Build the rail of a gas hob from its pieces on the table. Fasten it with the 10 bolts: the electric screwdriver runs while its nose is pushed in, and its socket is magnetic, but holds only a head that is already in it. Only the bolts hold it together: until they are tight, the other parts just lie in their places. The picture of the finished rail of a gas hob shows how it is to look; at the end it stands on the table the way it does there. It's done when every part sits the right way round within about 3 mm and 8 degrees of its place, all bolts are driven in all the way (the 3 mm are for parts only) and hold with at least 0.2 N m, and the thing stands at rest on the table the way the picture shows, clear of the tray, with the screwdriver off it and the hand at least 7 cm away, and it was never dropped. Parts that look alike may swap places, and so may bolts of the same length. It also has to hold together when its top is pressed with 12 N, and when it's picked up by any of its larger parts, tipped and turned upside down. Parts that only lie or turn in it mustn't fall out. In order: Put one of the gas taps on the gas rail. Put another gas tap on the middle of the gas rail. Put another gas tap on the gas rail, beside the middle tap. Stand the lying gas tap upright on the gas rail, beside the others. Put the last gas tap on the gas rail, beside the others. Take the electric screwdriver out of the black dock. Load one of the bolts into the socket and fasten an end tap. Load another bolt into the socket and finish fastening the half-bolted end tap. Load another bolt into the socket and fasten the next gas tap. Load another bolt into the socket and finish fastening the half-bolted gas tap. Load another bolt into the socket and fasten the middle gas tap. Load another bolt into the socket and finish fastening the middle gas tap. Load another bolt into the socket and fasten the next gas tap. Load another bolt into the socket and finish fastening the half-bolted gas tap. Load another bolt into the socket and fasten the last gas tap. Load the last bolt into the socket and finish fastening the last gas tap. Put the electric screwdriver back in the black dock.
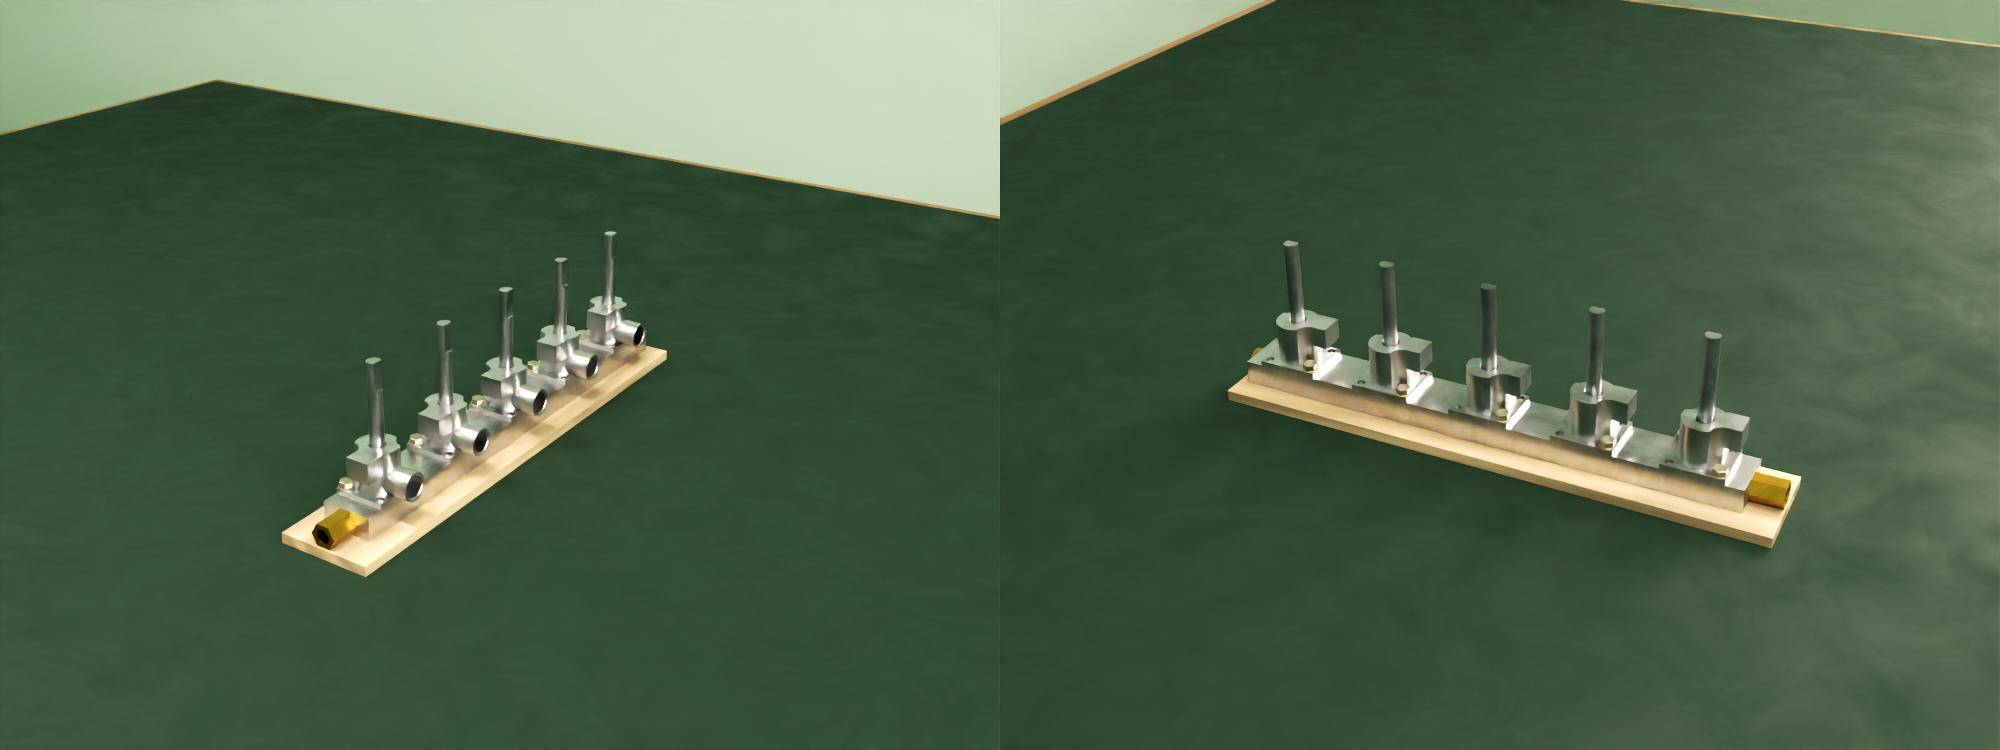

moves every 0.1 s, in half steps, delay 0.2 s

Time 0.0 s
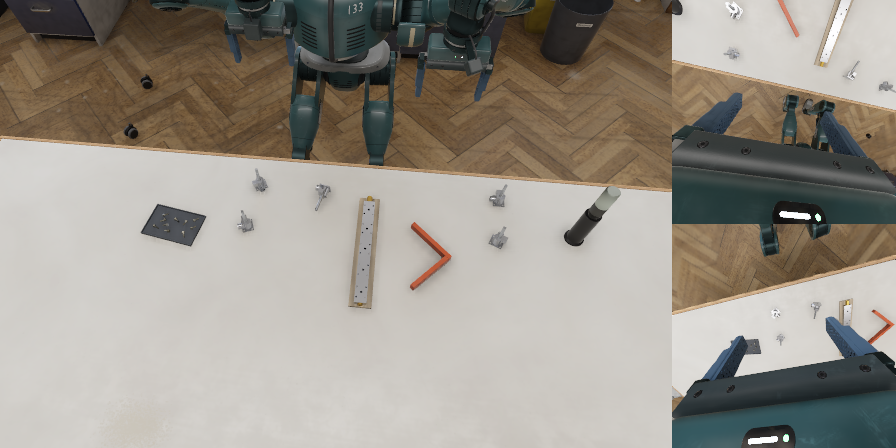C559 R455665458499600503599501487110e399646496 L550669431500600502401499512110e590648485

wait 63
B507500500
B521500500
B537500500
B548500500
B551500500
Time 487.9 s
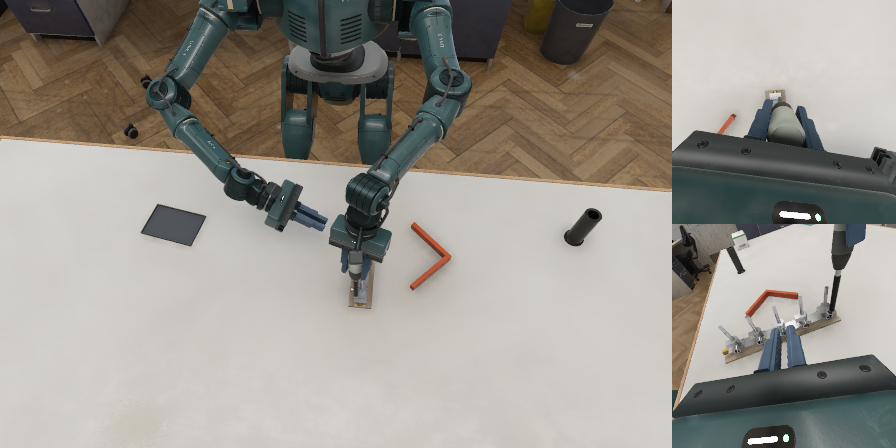C559 R484727388589536472469501405009e389695462 L500716352491597478408500539032e550664427

hold
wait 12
R504500500500498500491 L500500500
R520500498500494504500 L500506500
R542500495501492508500 L500514500
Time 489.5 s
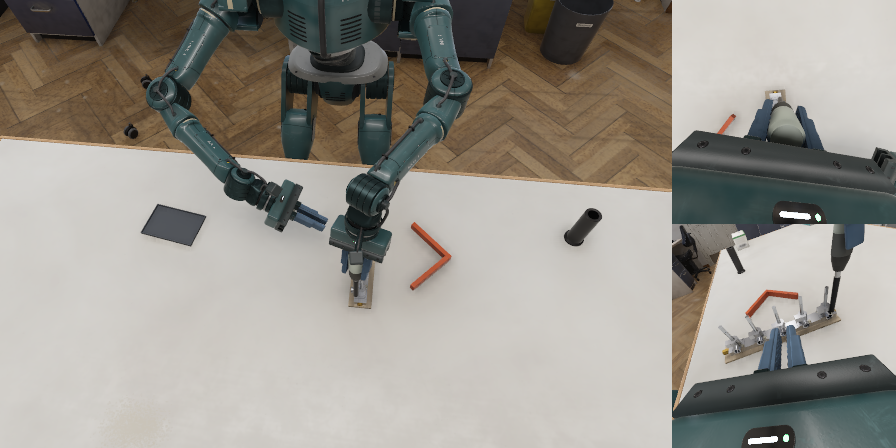C559 R484727388589536472469501405009e389695462 L500716352491597478408500539032e550664427

R565498490503486512500 L500512502
R579500489506482515500 L500514500
R583500488506482517500
R577502489504484516500 L500512500
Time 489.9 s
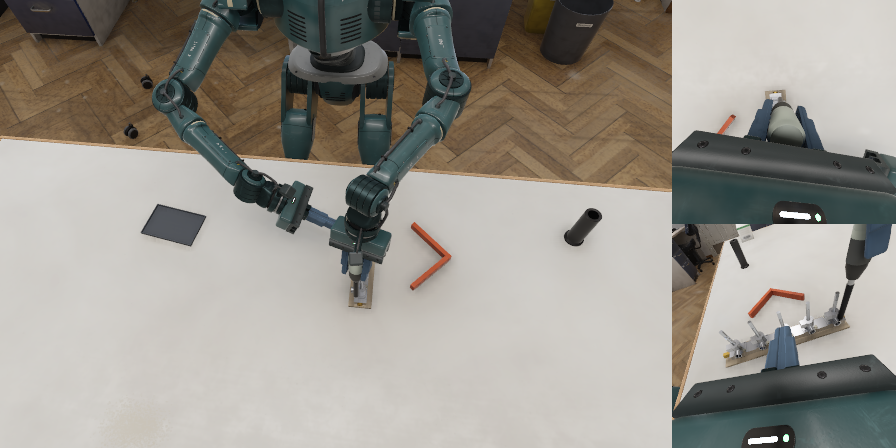C559 R492727387589541478476501403000e397693456 L500717352491597477408500539032e549665427

R551510492501490510500
R526518497500494504500
R508518499500498502500
R502514500
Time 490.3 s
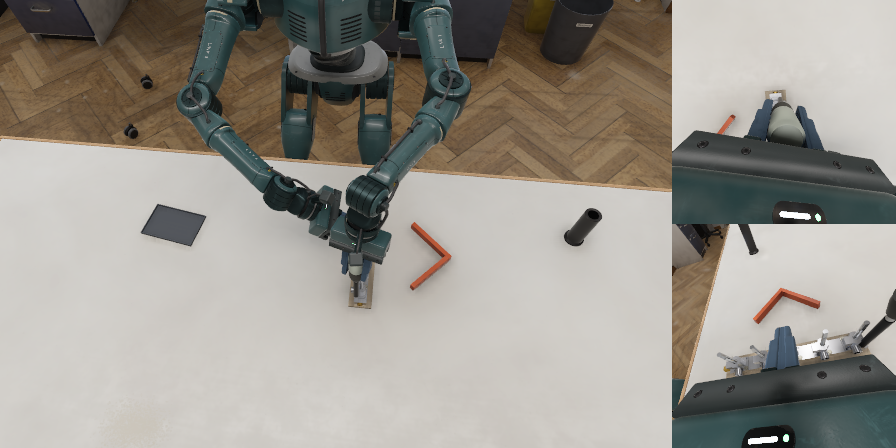C559 R509728385586551490487502401000e414688447 L500718352491597477408500539032e549665427

R502510500 L500512500
R500508498
R500508498
L500512500
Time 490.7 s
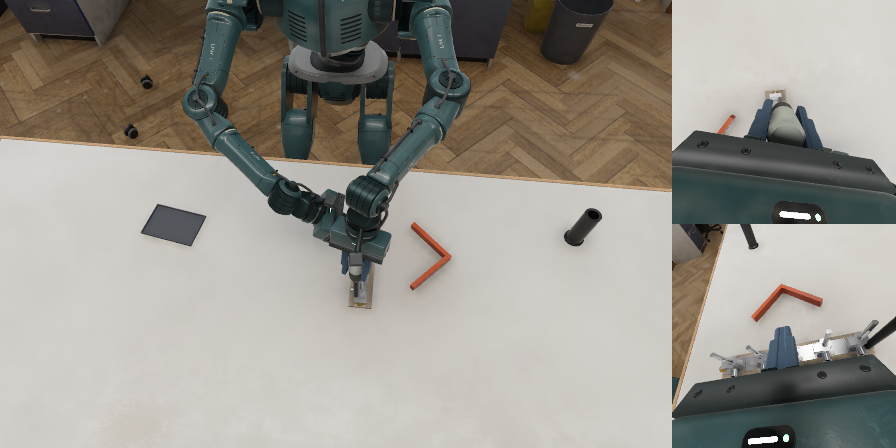C559 R510731385585551491488502401000e416690447 L500718352491597477408500539032e549665427

R500506500
hold
hold
L500512500
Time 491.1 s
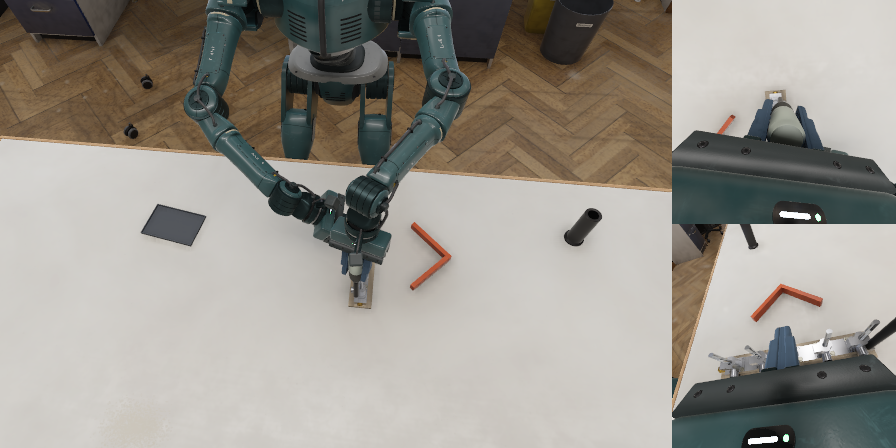C559 R510731385586551491488501401000e416690447 L500718352491597477408500539032e549665427

hold
hold
L500512500
hold
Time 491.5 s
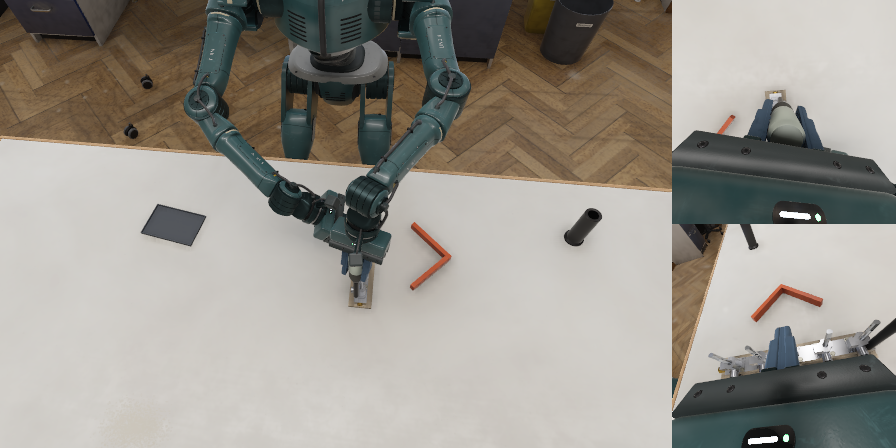C559 R510731385586551491488501401000e416690447 L500718352491597477408500539032e549665427

hold
L500512500
hold
L500512500
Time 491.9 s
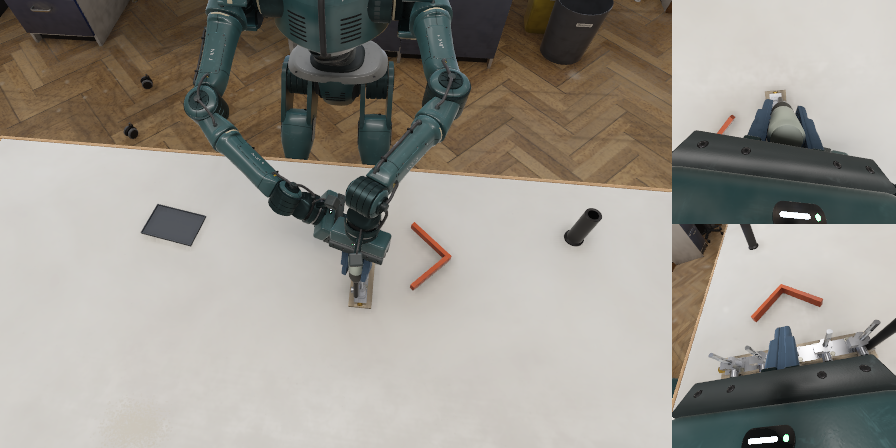C559 R510731385586551491488501401000e416690447 L500718352491597477408500539032e549665427

hold
L500512500
hold
L500514500
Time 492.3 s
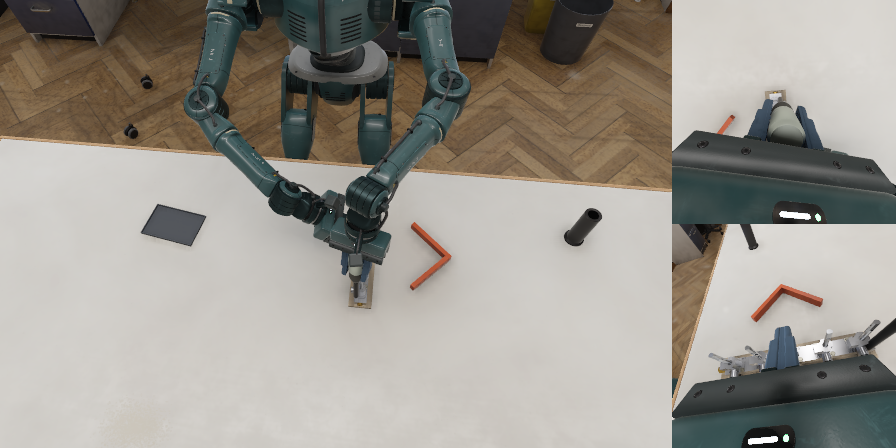C559 R510731385586551491488501401000e416690447 L500719352491597477408500539032e549665427

hold
hold
L500512500
hold
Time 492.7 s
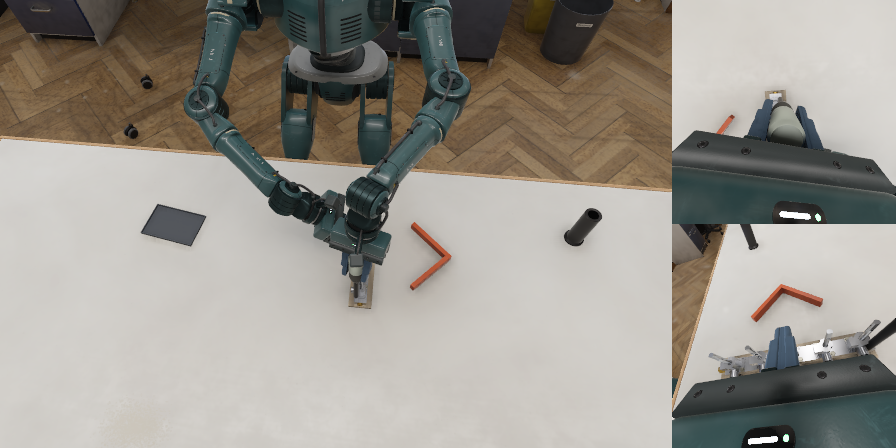C559 R510731385586551491488501401000e416690447 L500719352491597477407500538032e549665427

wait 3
L500510500
L500504500
L500498500
hold
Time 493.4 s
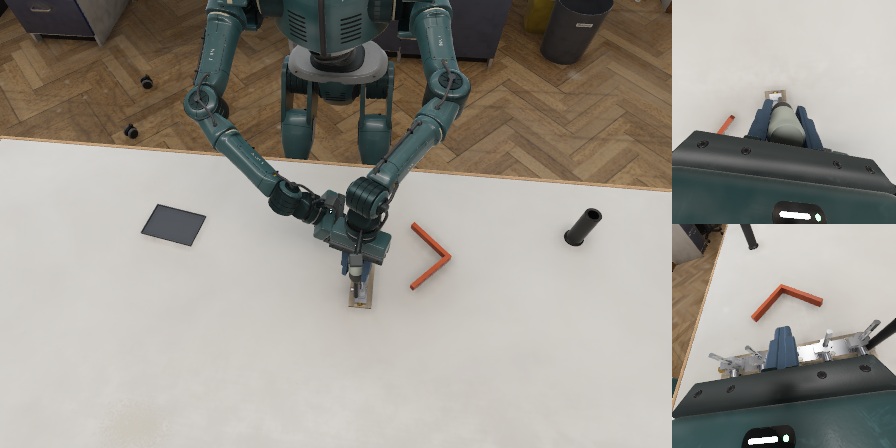C559 R510731385586551491488501401000e416690447 L500719352491597477408500539032e549665427

L500502500
hold
hold
hold
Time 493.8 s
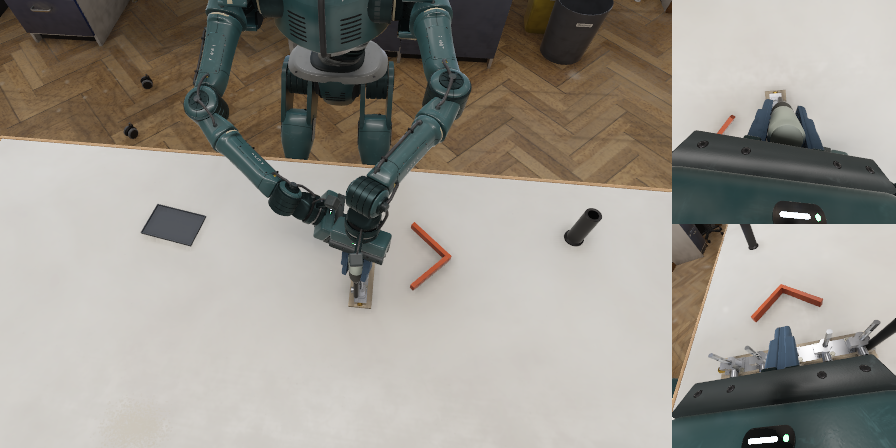C559 R510731385586551491488501401000e416690447 L500718352491597477408500539032e549665427

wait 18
L500500500
L500494500
L500482500
L500468502
L500456502
L500452500
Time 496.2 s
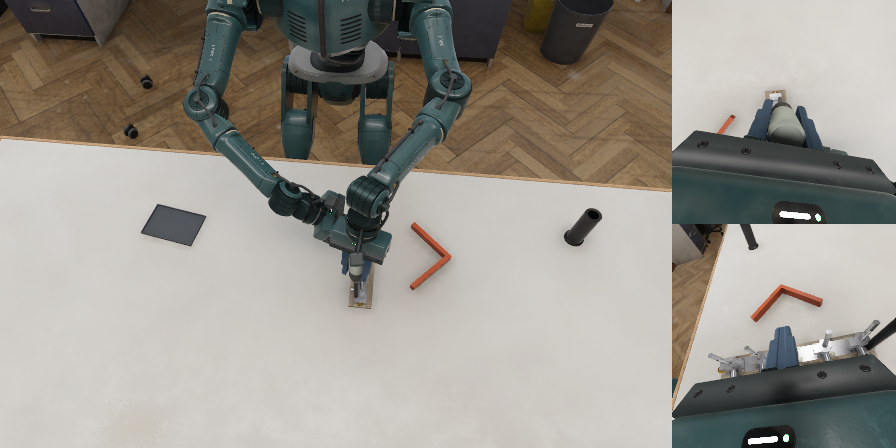C559 R510731384586551491488502401000e416690447 L500717352490597478408500539032e550665427

R494498501 L500442498
R488484501 L500424498
R468478504 L502414500e490452503
R441486509 L502412502
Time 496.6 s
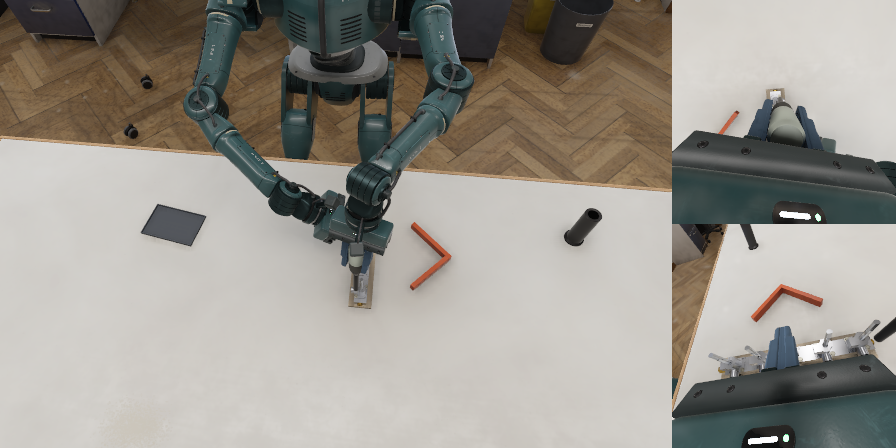C559 R510731385585551491488502401000e416690448 L500706352490597478408500539032e549660427

R419488511e428488518 L500426500
R415484516 L498446500
R420472523 L500466500
R427460529
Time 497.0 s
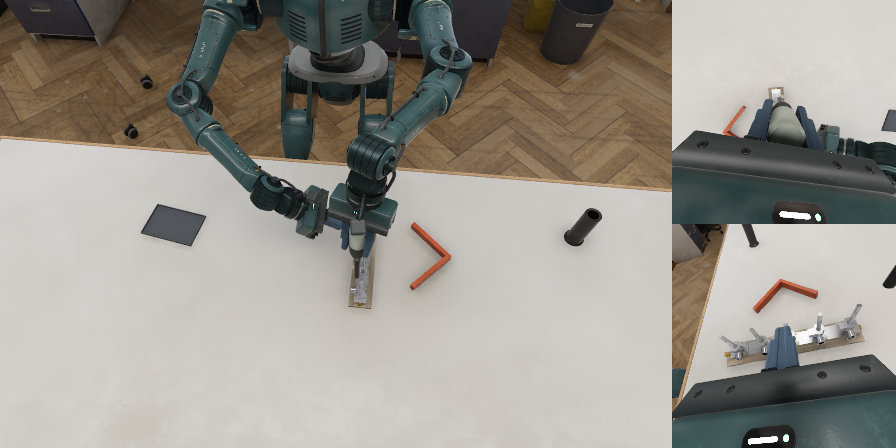C559 R498727386585551491488502401000e405687450 L501689352490597478408500539032e546650427

R429454532 L500496500
R432452536
R434452538
R434448536
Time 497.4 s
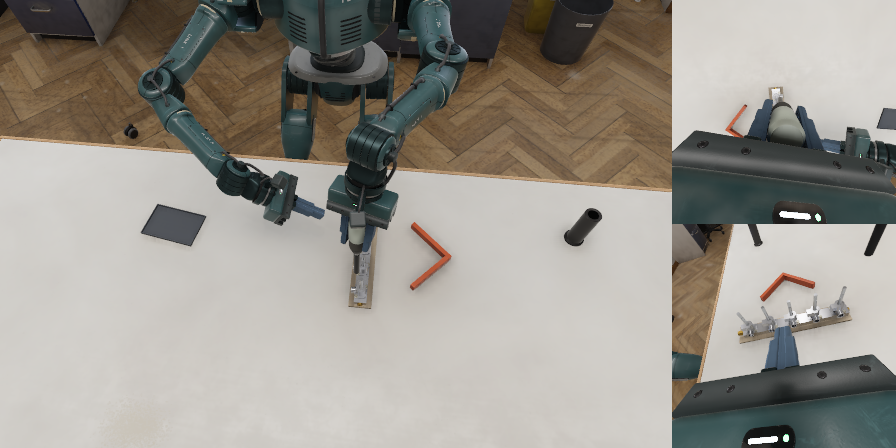C559 R481720392585551490488501401000e388683457 L500684352490597478408500539032e544648428

R438450535
R439456533
R449462528
R462472520
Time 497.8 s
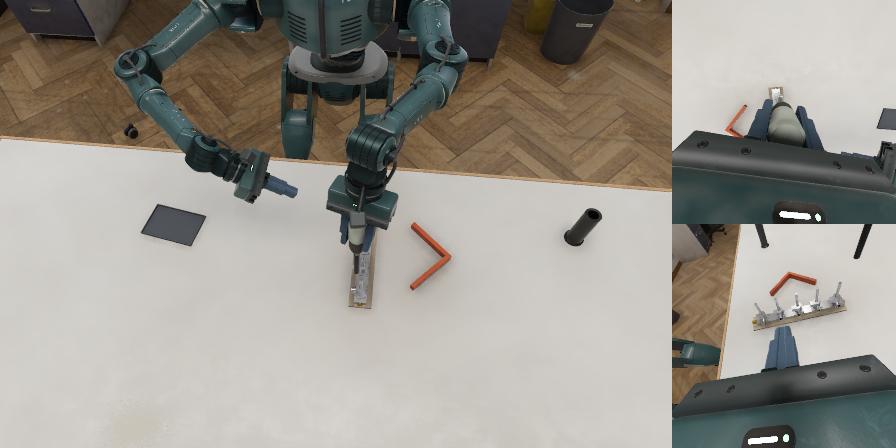C559 R466709400585551491488502401000e375677466 L500684352490597478408500539032e544648428

R477482513
hold
hold
hold
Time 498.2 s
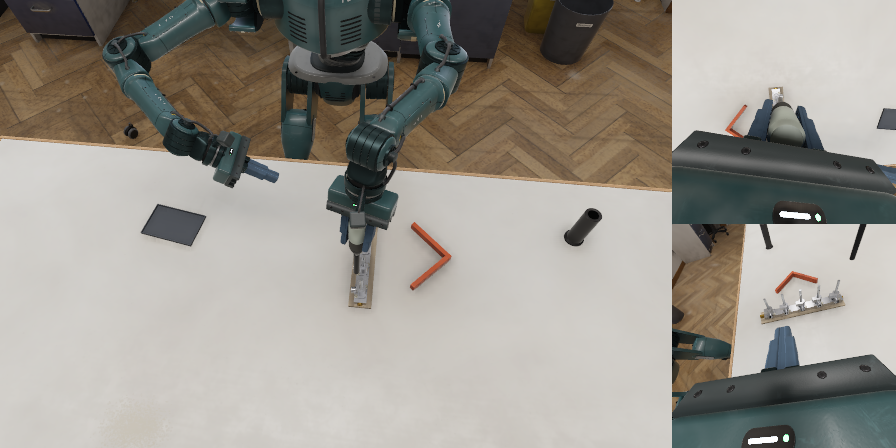C559 R458702404585551491488502401000e369674473 L500684352490597478408500539032e544648428

hold
hold
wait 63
R500500500500500500540 L511498505500498500500
R500500500500500500540 L529498511500494500500
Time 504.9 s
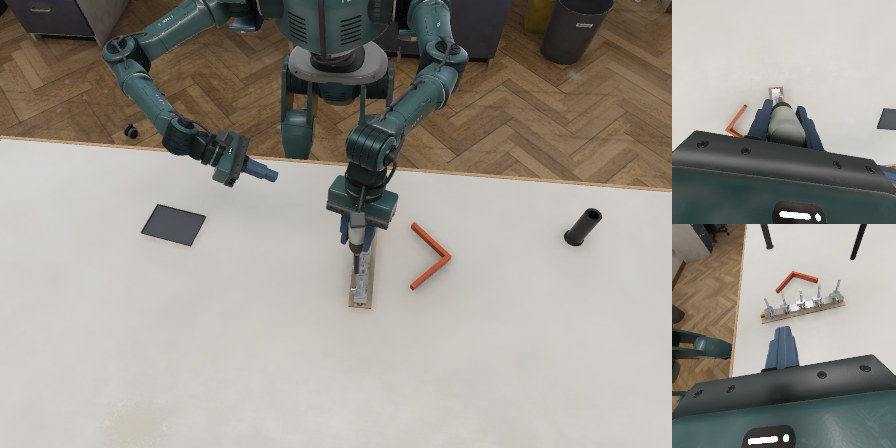C559 R457702404585551491488502401000e369674473 L500684352490597478408500539032e544648428

R500498502500500500540 L552500514500490500500e567498504
R500498502500500500537 L573500520500486500500
R500500500 L587500524500482500500
L592498526500482500500
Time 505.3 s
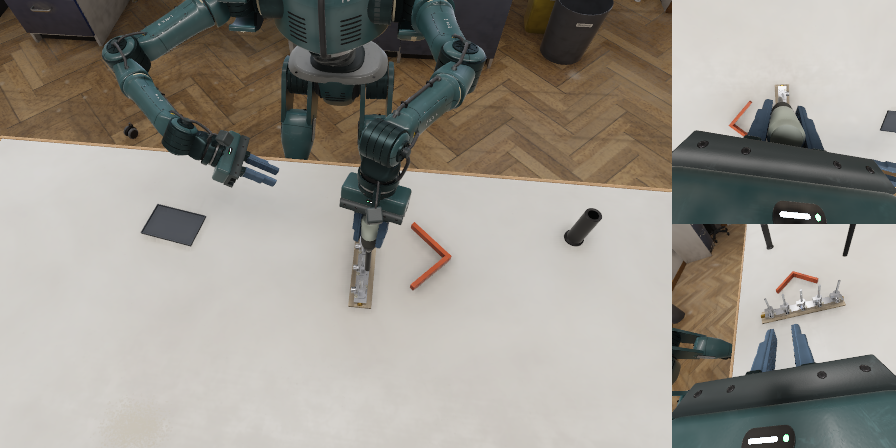C559 R457702405585551491488502401026e369674473 L508685355492597477406500533032e553649428

L596498525500482500500
L593498523502482500500e578500529
L594500525502482500500
L594500527500482500500
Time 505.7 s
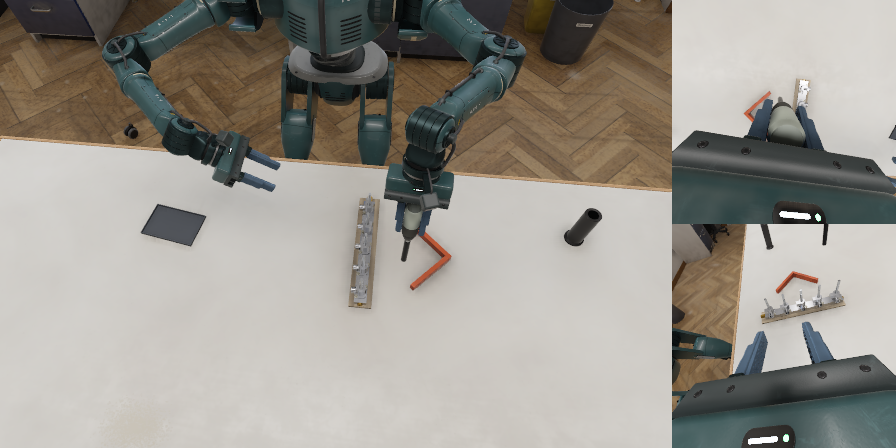C559 R457702404585551491488502401050e369674473 L529685360495597476402500520032e573650432

L596502527500482500500
L594498527500482500500
L592498528502482500500
L592498526502482500500e549500543
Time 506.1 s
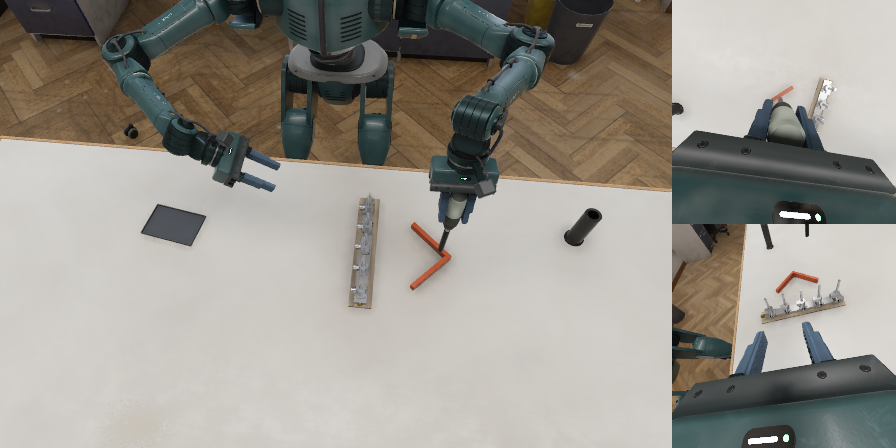C559 R457702404585551491488502401050e369673473 L549685366498597475400500506032e588651440

L592500526500482500500
L594498525500482500500
L596498527500482500500
L594500525500482500500
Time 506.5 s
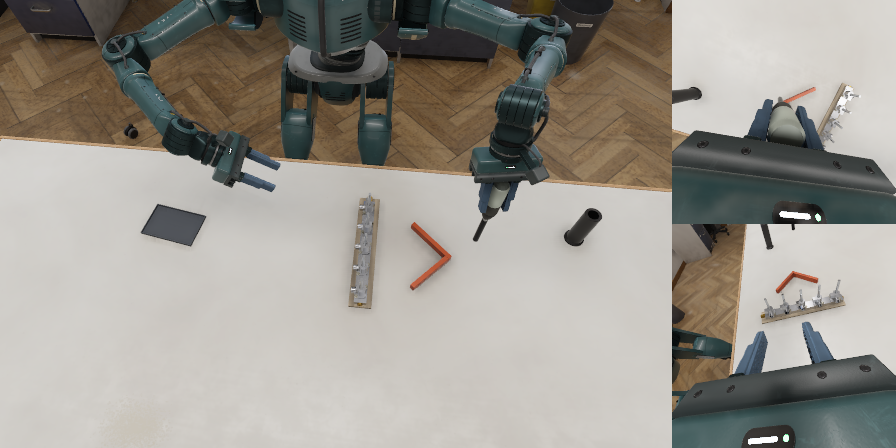C559 R457702404585551491488502401050e369674473 L570685371502597476400500492032e600652450

L596500525500482500500
L594500525500482500500
L596500527500482500500
L594500527500482500500
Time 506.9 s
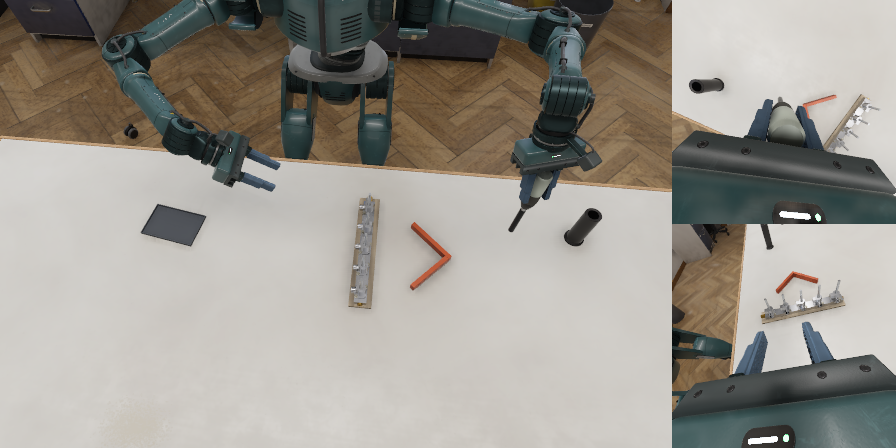C559 R457702404585551491488502401050e369674473 L591685377505597476402499479032e608654459

L592500526502482498500
L592500526502482498500
L594500525500482500500
L594498527498482500500
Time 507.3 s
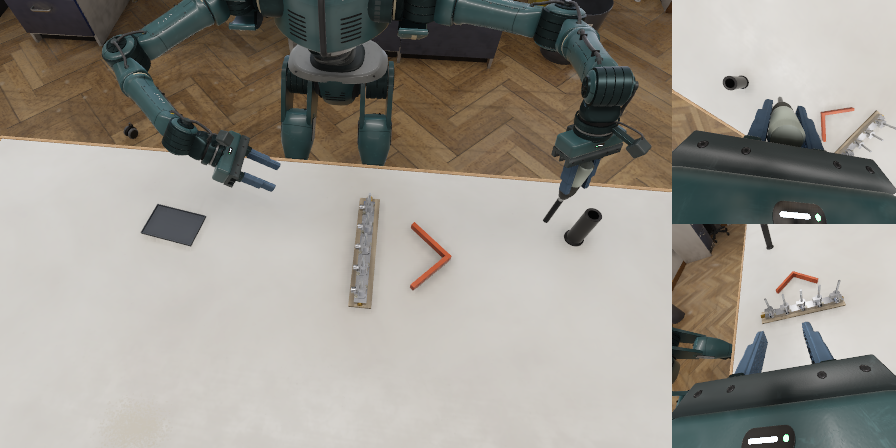C559 R457702404585551491488502401050e369674473 L611686383508597478406500466032e613656467

L596500527500482500500
L596500527500482500500
L583512523500484498500
L556532516500488498500
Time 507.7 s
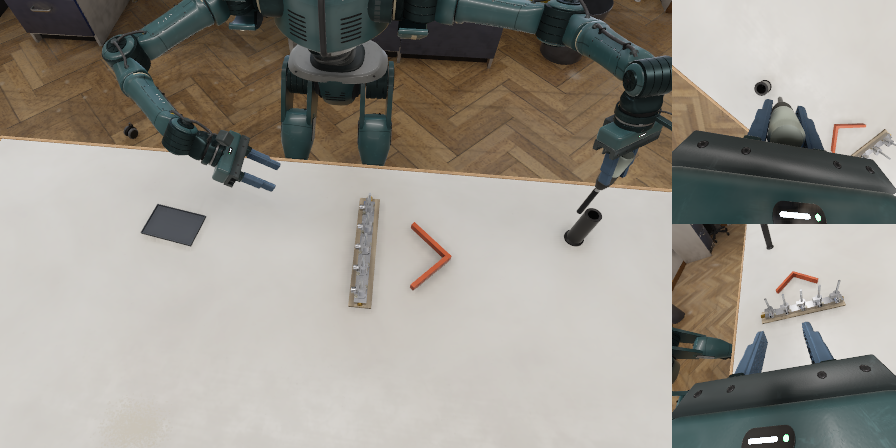C559 R457702404585551491488502401050e369674473 L632686388511597479412499453032e615657471

L531550508
L513554505500498500500
L502554502
L498554500
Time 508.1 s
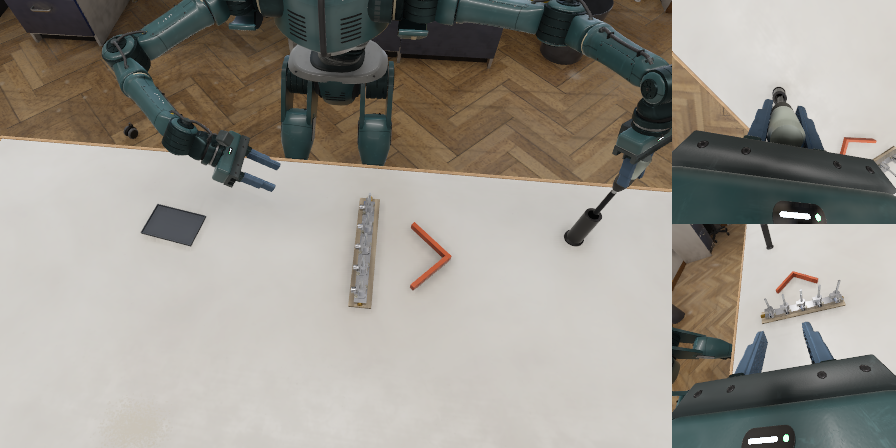C559 R457702404585551491488502401050e369674473 L643695391513597480415500447032e616658474

L498554502
L498554502
L498554500
L498554500
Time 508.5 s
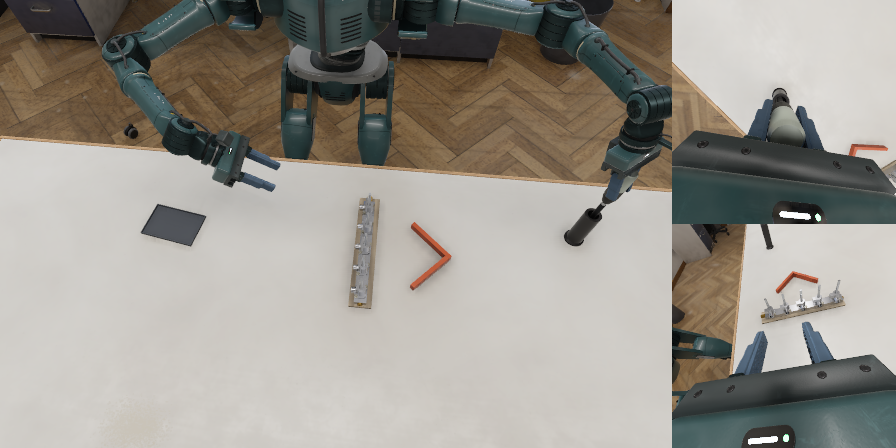C559 R457702404585551491488502401050e369674473 L643709392513597479415500447032e618662476

L500550500
L500544502
L498530502
L498516500
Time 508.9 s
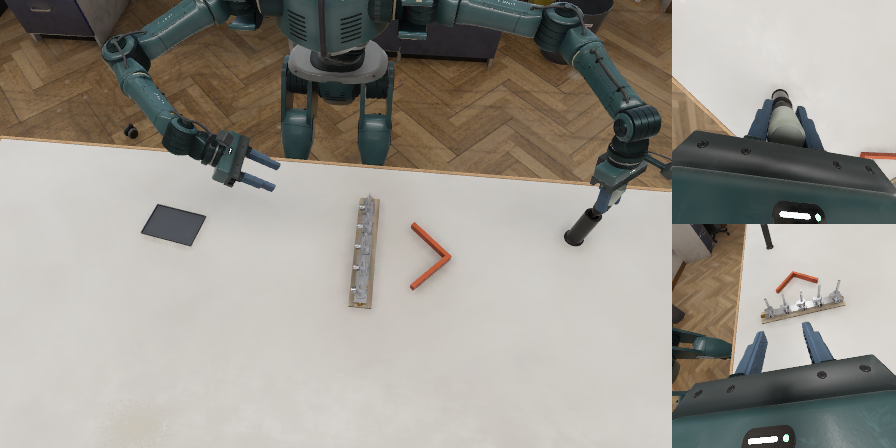C559 R458702404585551491488502401050e369674473 L643720392513597479415500447032e618664477

L500504500
L500502500
L500502500
hold
